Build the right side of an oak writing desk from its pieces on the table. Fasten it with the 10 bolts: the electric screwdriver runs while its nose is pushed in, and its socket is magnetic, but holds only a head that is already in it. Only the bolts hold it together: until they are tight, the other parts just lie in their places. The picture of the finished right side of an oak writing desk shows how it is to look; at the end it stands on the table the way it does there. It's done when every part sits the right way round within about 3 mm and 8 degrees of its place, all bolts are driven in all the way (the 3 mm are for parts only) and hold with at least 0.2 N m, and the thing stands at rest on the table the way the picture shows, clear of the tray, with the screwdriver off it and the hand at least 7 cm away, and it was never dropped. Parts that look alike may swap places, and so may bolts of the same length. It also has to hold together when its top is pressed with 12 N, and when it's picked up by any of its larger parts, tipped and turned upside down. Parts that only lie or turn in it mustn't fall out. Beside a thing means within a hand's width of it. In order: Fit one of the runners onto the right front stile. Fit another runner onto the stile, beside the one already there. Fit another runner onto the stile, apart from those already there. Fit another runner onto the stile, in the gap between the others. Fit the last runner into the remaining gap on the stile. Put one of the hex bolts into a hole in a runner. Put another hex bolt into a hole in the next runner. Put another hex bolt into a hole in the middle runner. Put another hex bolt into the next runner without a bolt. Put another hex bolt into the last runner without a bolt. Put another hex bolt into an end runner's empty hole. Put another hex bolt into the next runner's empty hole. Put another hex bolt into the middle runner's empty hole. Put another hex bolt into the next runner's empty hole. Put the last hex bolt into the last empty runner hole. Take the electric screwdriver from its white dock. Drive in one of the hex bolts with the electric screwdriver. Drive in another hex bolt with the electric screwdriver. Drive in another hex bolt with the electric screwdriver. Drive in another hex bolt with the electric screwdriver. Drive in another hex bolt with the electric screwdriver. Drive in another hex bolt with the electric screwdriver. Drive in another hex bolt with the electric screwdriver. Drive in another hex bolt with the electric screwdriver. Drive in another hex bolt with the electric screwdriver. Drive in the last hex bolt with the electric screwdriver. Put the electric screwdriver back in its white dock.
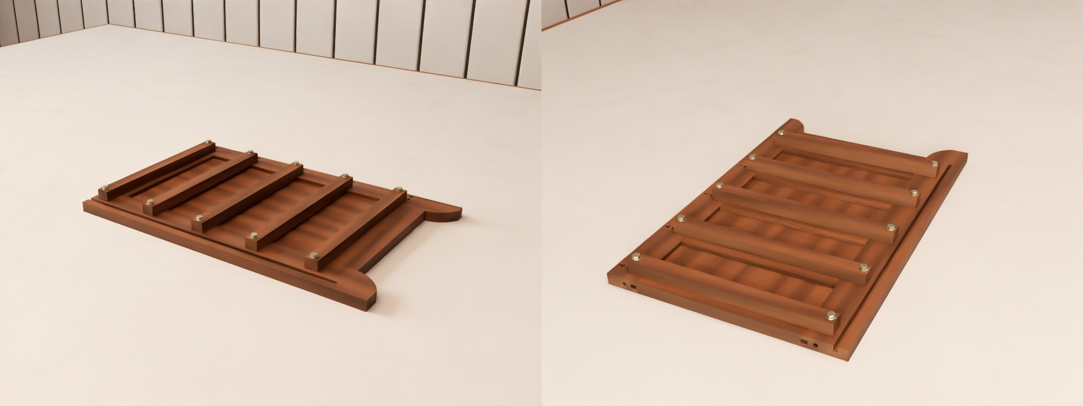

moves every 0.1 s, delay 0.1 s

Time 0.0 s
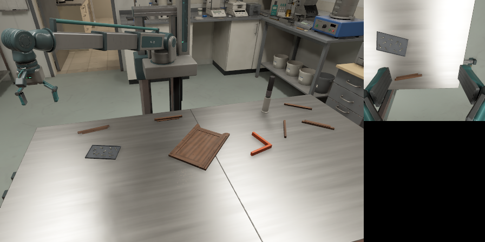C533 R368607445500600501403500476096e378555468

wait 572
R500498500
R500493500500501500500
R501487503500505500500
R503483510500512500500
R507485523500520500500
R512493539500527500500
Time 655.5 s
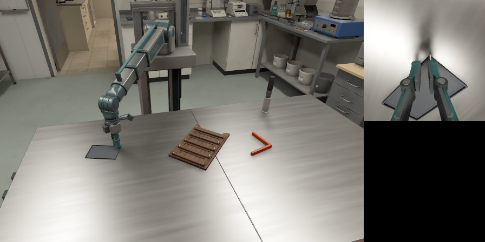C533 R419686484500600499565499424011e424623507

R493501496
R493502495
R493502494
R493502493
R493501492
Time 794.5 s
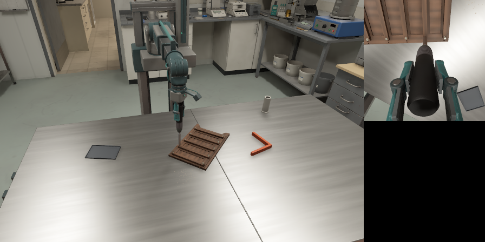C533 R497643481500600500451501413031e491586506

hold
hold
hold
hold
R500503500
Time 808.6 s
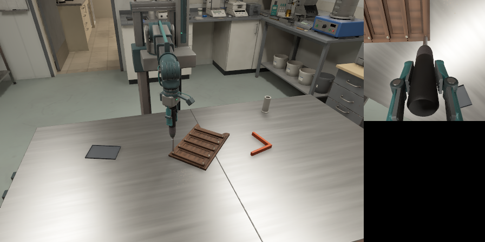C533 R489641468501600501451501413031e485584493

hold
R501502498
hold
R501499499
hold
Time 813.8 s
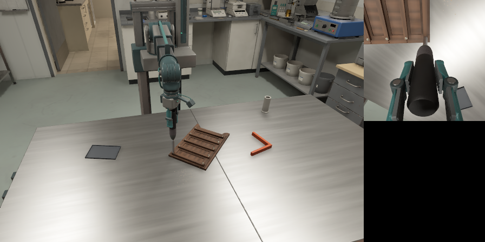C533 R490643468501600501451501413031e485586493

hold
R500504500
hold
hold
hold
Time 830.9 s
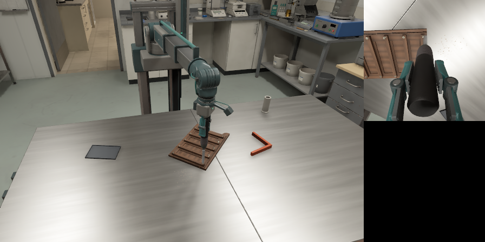C533 R523639447500600501451501413031e515582471

R501502503
R500502502
R500502501
R500502501
R500502500
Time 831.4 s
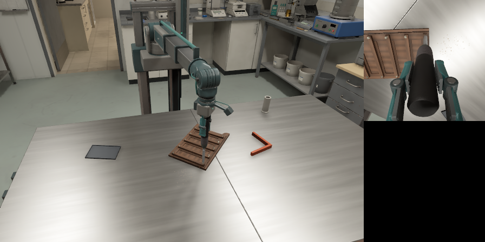C533 R523640448500600501451501413031e515583472

R500503500
R500503500
hold
R500501500
hold
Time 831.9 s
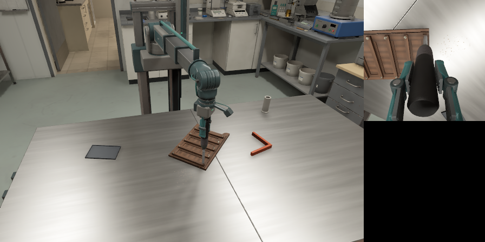C533 R523641448500600501451501413031e516584472

R501501499
hold
R502502500
R502501500
hold
R502501501
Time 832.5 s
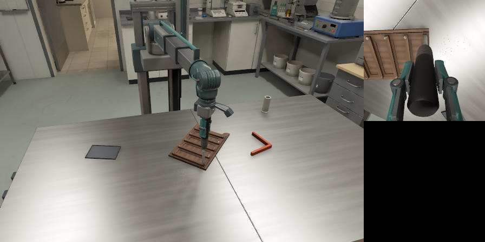C533 R524641448500600501451501413031e516584472

hold
hold
R501502500
R500503500
R500504500
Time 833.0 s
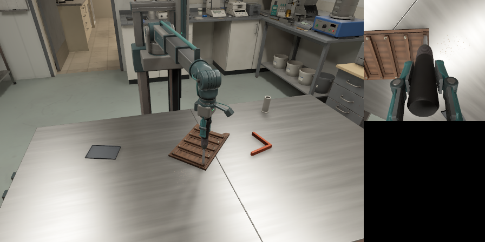C533 R524641448499600501451500413031e516584472

R500505500
hold
hold
hold
R500503500
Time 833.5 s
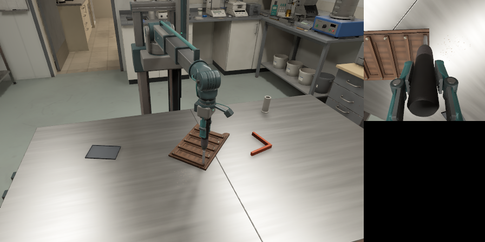C533 R524642448500600501451501413031e516585472

hold
hold
hold
hold
hold
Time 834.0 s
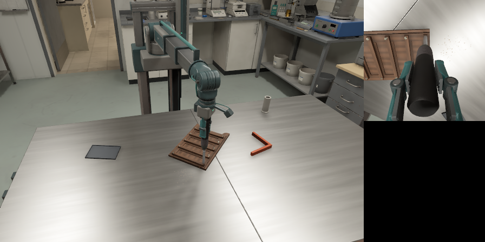C533 R524642448500600501451501413031e516585472

hold
hold
hold
hold
hold
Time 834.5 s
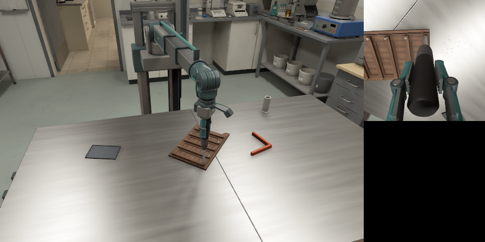C533 R524642448500600501451501413031e516585472

R501502501
R500502501
hold
hold
R500503499
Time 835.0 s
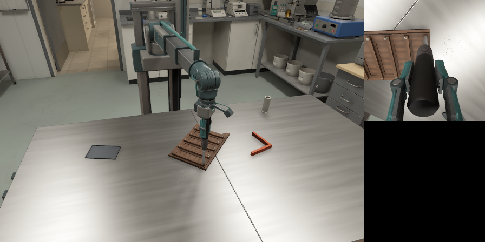C533 R524642448500600501451501413031e516585473

hold
hold
R500502500
hold
R500503501
hold
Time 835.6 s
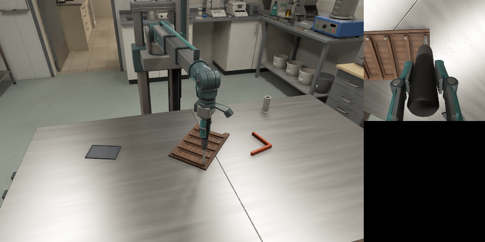C533 R524642448500600501451501413031e516585472

R500504500
hold
hold
hold
R500504499
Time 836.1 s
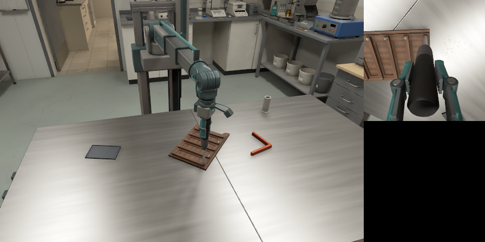C533 R524642448500600501451501413031e516585472

hold
hold
hold
hold
R500504499
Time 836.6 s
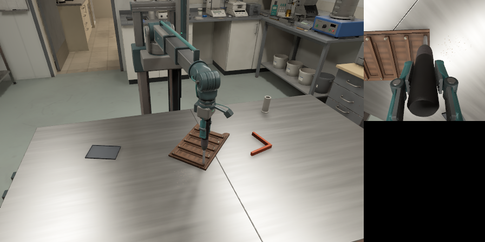C533 R524642448500600501451501413031e516586472

hold
hold
R500504499
hold
hold
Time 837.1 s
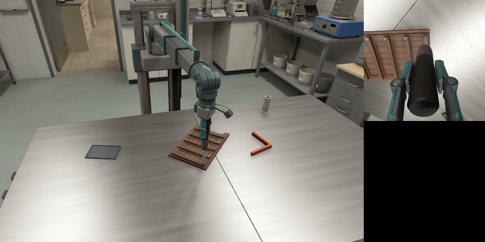C533 R524643448500600501451501413031e516586472

R500504499
hold
hold
R500504500
hold
